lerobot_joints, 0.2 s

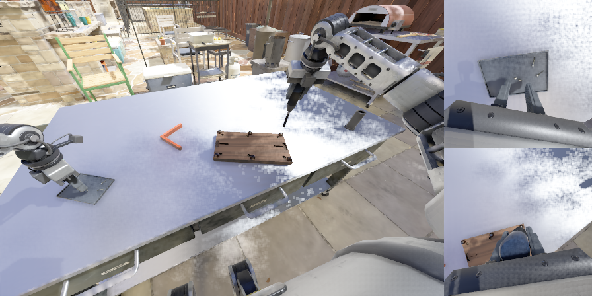R joints 79 60 -60 79 -112 94 -142, 542 -444 219, 30 -13 -95, -41 -91 0, 34. L joints 97 49 -121 76 -79 65 -26, 509 348 39, 0 0 -100, -76 -65 0, 30. Torso joints 356. Base. Head -18 45. Camera 118 -25 472, 67 -21 -71, -30 -95 0
{"right_j1.pos": 78.7, "right_j2.pos": 60.3, "right_j3.pos": -59.9, "right_j4.pos": 79.3, "right_j5.pos": -111.7, "right_j6.pos": 93.7, "right_j7.pos": -142.4, "right_grip.pos": 31, "left_j1.pos": 96.5, "left_j2.pos": 48.7, "left_j3.pos": -121.4, "left_j4.pos": 75.8, "left_j5.pos": -78.6, "left_j6.pos": 65.3, "left_j7.pos": -26.1, "left_grip.pos": 27, "t1.pos": 356.0, "forward.pos": 0.0, "left.pos": 0.0, "turn_left.pos": 0.0, "pan.pos": -17.5, "tilt.pos": 44.9}

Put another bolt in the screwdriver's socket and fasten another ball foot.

{"right_j1.pos": 78.7, "right_j2.pos": 60.3, "right_j3.pos": -59.9, "right_j4.pos": 79.4, "right_j5.pos": -111.7, "right_j6.pos": 93.9, "right_j7.pos": -142.3, "right_grip.pos": 22, "left_j1.pos": 98.0, "left_j2.pos": 49.3, "left_j3.pos": -121.6, "left_j4.pos": 77.0, "left_j5.pos": -78.4, "left_j6.pos": 66.3, "left_j7.pos": -11.6, "left_grip.pos": 24, "t1.pos": 356.1, "forward.pos": 0.0, "left.pos": 0.0, "turn_left.pos": 0.0, "pan.pos": -17.5, "tilt.pos": 44.9}
